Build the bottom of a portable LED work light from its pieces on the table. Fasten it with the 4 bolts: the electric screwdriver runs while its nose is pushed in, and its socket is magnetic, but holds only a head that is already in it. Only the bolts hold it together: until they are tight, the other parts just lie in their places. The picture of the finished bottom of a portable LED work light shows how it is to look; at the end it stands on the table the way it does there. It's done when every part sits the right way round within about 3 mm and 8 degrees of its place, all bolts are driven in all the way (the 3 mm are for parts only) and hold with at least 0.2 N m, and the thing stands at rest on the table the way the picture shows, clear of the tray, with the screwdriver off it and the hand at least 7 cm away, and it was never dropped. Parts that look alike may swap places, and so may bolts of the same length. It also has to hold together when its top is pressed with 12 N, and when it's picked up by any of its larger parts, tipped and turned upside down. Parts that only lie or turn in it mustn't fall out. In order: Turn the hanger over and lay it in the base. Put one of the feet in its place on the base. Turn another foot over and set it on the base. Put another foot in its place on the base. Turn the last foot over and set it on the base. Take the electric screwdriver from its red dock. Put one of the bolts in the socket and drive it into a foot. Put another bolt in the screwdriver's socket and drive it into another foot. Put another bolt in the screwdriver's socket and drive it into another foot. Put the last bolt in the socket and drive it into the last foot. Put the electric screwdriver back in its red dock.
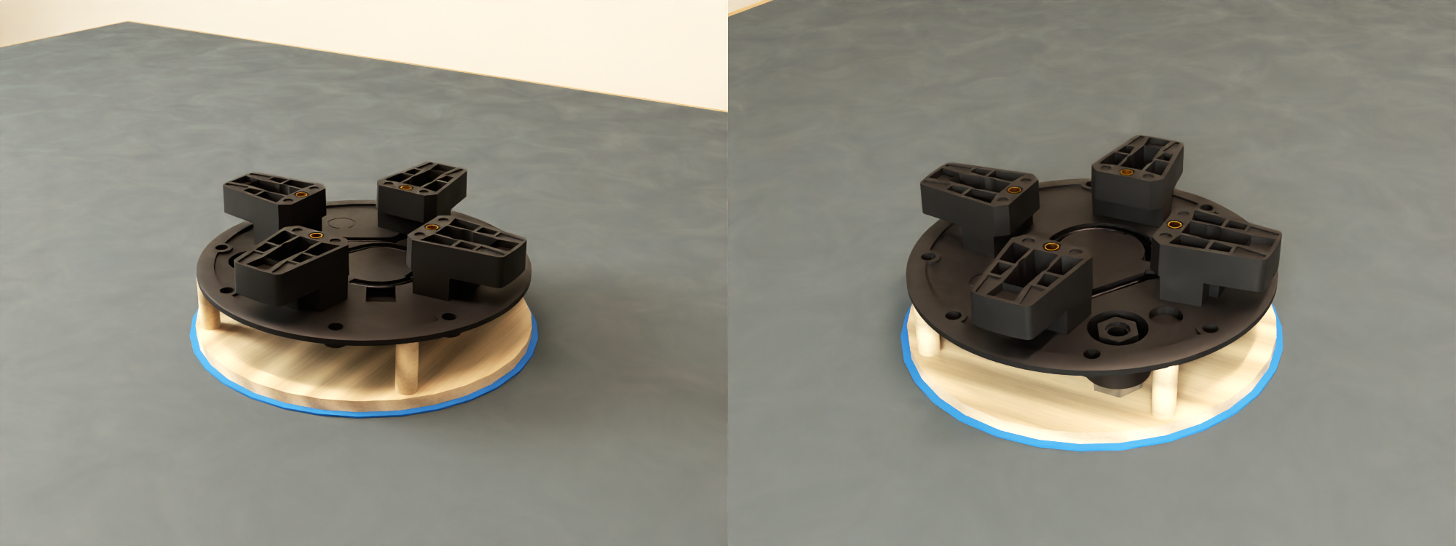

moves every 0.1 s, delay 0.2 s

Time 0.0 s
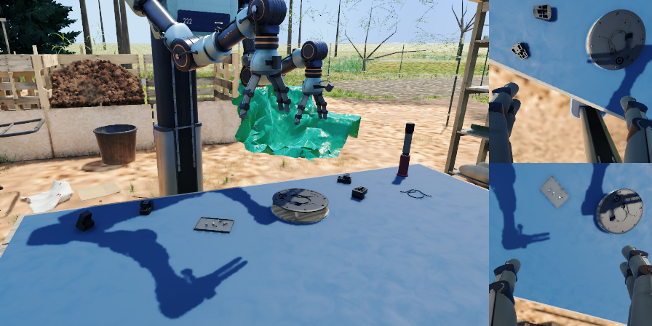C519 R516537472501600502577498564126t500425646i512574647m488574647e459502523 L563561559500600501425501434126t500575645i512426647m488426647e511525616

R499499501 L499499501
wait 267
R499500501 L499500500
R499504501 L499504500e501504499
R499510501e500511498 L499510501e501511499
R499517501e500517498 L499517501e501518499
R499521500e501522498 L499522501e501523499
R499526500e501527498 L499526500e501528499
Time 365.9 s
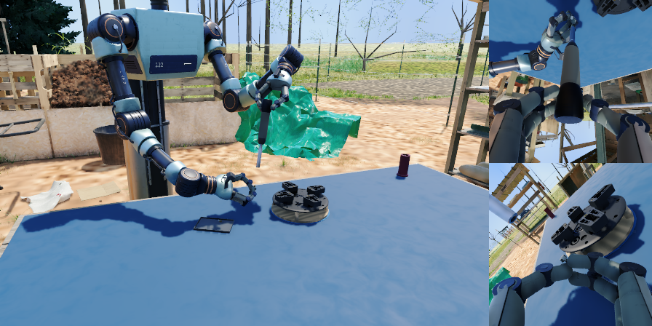C519 R511614516591526531510561421000t500493628i512505630m488505630e402561544 L518546533461564433586499449026t500522645i512478646m488479646e492550616

hold
hold
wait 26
L499501501
R500498501499501500500 L498508500500498501500
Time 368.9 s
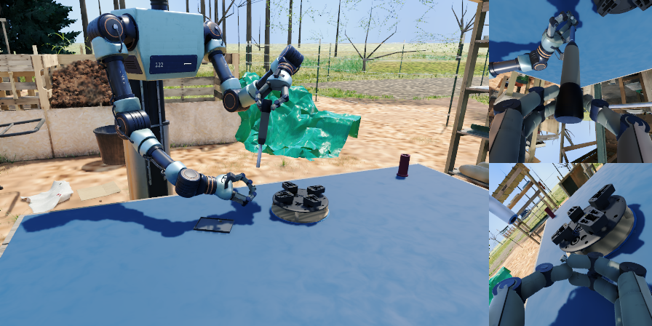C519 R511614516591525532511561421000t500493628i512505630m488505630e402561543 L518546533461564433586499449026t500522645i512478646m488479646e492550616

R500497501498502499500 L497515498500496501500
R500496502498502499500 L496520498500495501500
R500496502498501500500 L495521498500495501500
R500497501498501500500 L496518499501495501500
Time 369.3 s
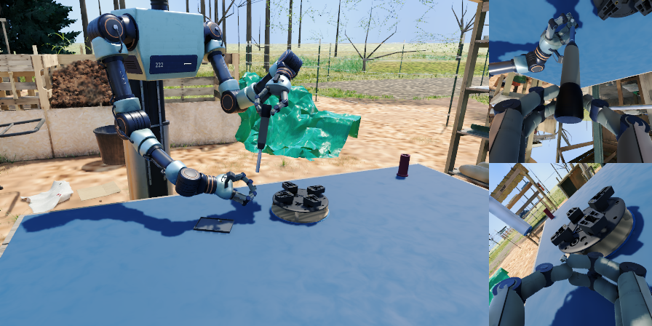C519 R511614516592525530509559420000t500493628i512505630m488505630e401562544 L518551532463563432588500452026t500522645i512478646m488479646e490552616

L497513499501496501500
hold
hold
hold
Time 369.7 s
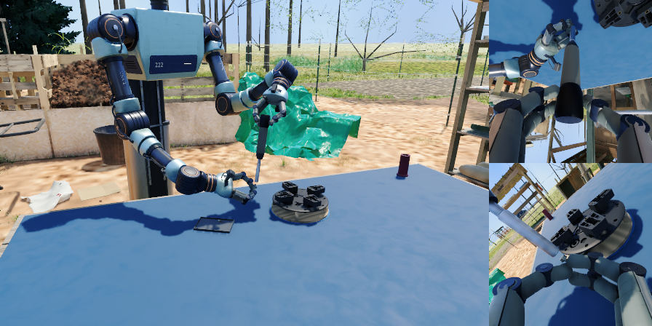C519 R511613516592526528509558419000t500493628i512505630m488505630e401562546 L517559531466564431591502458026t500522645i512478646m488479646e484555618

R499498501
hold
hold
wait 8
R500498501
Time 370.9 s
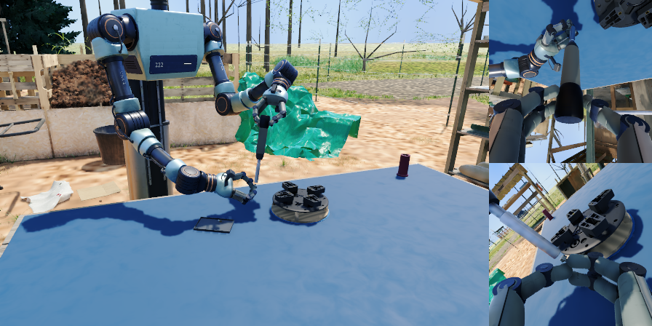C519 R511613516592526528509558419000t500493628i512505630m488505630e401562546 L517558531466564431591502458026t500522645i512479646m488479646e484555618

R500498502500500499500
R501497503
R500497502
hold
R499497502
R500497502501501500500
